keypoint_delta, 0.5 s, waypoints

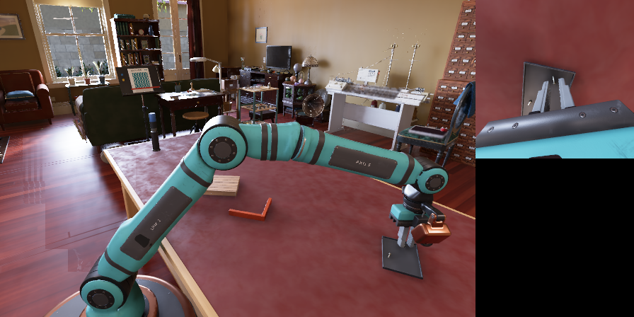R 504 555 676, 0 100 0, 100 0 1, 18. Base. Camera 578, 0 38 92, 100 0 0

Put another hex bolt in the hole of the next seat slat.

R506474491517499466501499495 B500500500
